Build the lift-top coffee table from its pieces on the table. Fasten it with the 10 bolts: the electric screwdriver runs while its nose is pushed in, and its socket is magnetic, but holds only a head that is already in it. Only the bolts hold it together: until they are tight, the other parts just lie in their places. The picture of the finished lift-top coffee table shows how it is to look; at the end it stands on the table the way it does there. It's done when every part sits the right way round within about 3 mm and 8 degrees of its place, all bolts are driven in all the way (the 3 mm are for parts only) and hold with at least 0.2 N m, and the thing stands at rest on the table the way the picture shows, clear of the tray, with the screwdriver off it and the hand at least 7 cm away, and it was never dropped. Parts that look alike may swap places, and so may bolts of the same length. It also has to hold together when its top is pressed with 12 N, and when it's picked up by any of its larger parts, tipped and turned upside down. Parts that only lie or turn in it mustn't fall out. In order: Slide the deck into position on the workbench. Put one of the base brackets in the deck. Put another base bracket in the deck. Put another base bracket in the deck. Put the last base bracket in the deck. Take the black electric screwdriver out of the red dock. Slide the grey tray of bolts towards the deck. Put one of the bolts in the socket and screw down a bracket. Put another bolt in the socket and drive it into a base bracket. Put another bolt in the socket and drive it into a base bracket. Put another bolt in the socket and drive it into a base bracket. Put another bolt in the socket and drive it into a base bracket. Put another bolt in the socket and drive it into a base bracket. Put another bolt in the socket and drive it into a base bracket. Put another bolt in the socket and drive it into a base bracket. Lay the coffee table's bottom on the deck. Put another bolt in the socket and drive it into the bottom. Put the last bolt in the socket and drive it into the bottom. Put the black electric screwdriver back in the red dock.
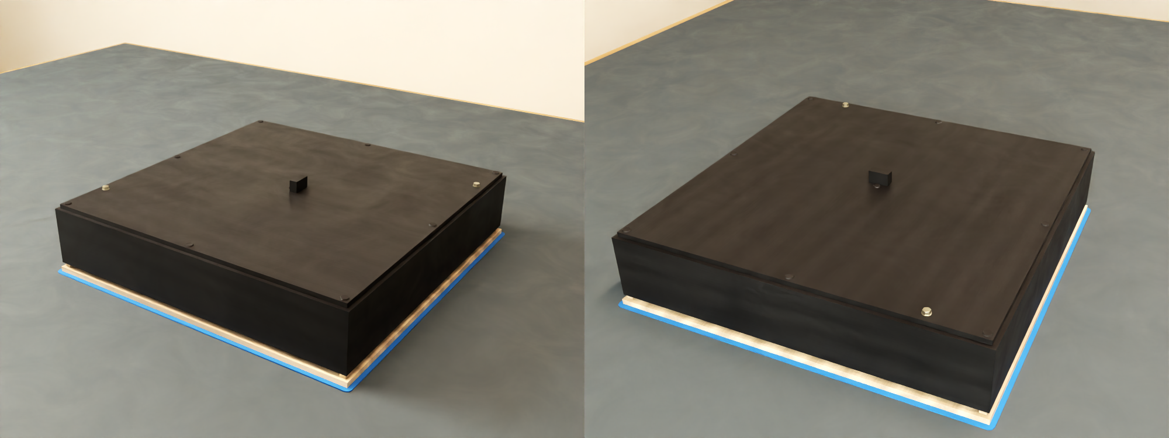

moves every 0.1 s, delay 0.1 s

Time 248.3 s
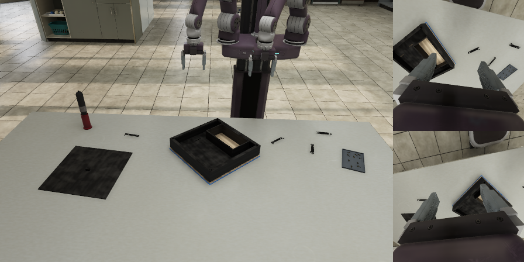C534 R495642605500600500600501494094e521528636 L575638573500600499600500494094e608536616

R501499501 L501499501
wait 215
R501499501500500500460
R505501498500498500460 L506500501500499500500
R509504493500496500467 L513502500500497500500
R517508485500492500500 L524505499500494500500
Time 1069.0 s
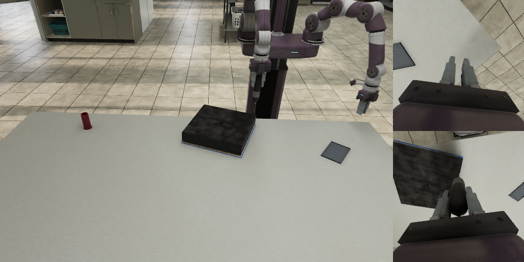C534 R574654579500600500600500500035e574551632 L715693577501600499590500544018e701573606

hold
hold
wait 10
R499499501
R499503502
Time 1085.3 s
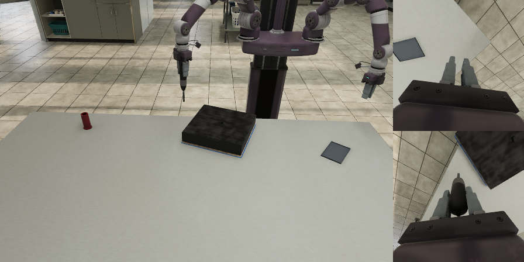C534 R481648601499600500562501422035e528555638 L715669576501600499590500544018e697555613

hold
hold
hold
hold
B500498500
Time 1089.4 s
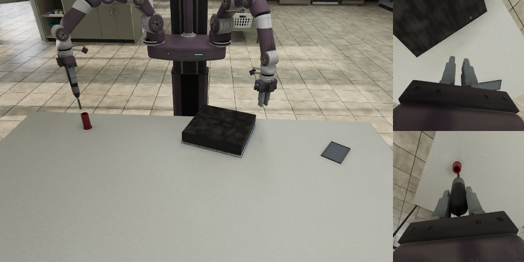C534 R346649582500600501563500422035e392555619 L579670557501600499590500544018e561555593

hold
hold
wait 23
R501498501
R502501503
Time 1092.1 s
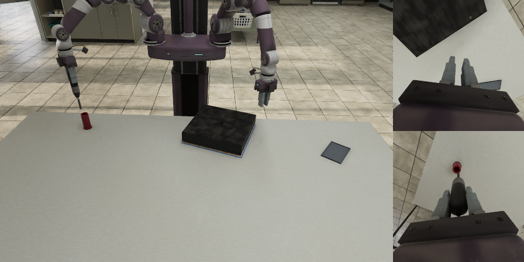C534 R346649582500600501563501422035e392555619 L579670557501600499590500544018e562555593

R503505505
R504509507e498499499
R504511507
R504512506
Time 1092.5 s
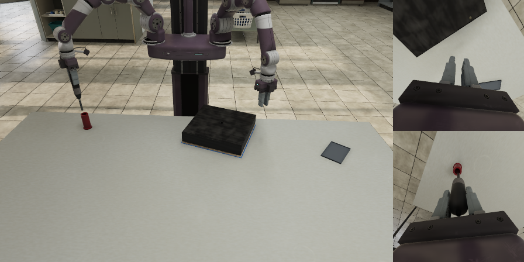C534 R347652584500600501563501422035e392555619 L579670557501600499590500544018e562555593

R503512505
R502510503
R501510501
R501514501
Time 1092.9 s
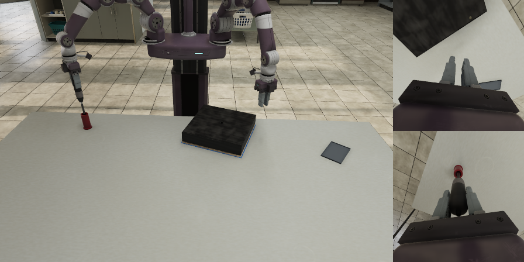C534 R347659585500600501563500422035e390558618 L579670557501600499590500544018e562555593

R501518501
R501523501
R501526501
R500527501
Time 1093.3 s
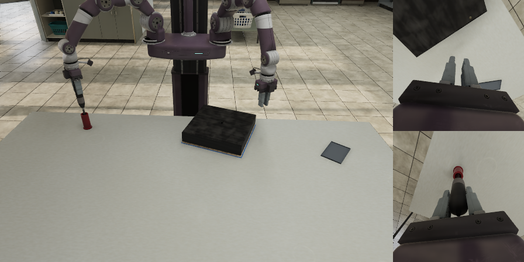C534 R347667585500600501563501422035e388562617 L579670557501600499590500544018e562555593

R501524501
R500518501
R501512501
R501505501
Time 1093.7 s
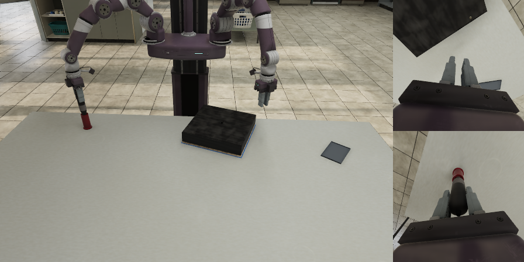C534 R347677585500600501563500422035e386570615 L579670557501600499590500544018e562555593

R501502501
hold
R501499500500500500500
hold
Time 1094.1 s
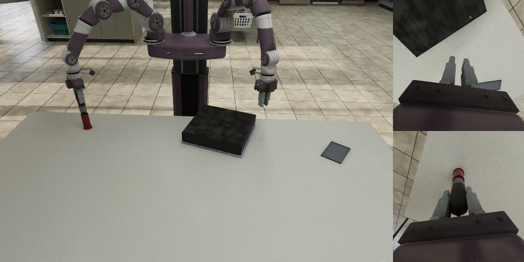C534 R347679585500600501563501422035e385572614 L579670558501600499590500544018e562555593

hold
hold
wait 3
R501500501499500500525
hold
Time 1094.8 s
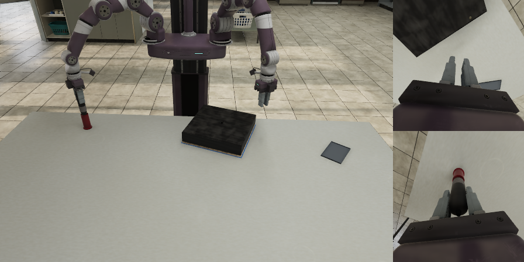C534 R347679585499600501563502422035e386572614 L579670557501600499590500544018e562555593

hold
hold
R500499501
hold
R500497501
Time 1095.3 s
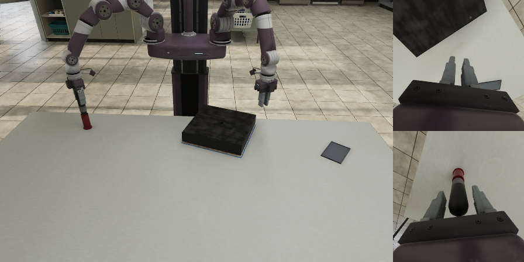C534 R347679585499600501563501422060e386572614 L579670557501600499590500544018e562555593

R501494501
R501488501
R501480500
R501474500
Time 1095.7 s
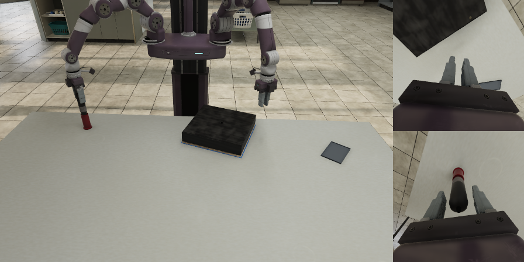C534 R347676585499600501563501422060e386570615 L579670557501600499590500544018e562555593

R500470501
R500467501
R500465501
R501467501
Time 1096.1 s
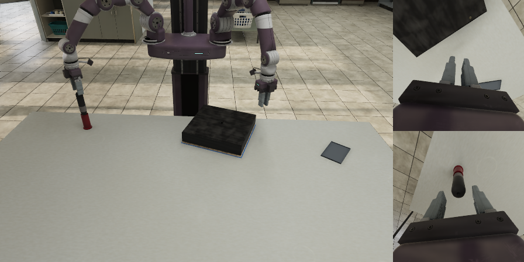C534 R347663585499600500563501422060e389562617 L579670557501600499590500544018e562555593

R501474501
R500483501
R501492501
hold
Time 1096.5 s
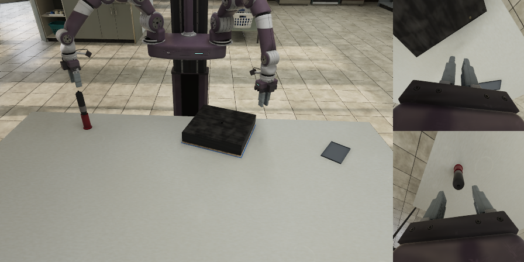C534 R348654585499600501563501422060e391555619 L579670557501600499590500544018e562555593

hold
hold
hold
hold
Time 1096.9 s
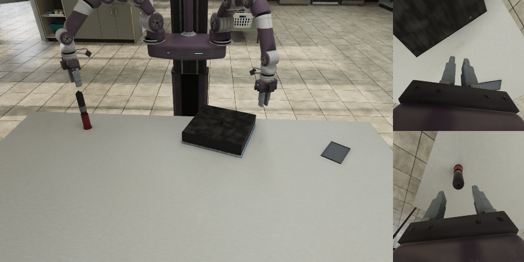C534 R348654585499600501563501422060e391555619 L579670557501600499590500544018e562555593

hold
hold
hold
hold
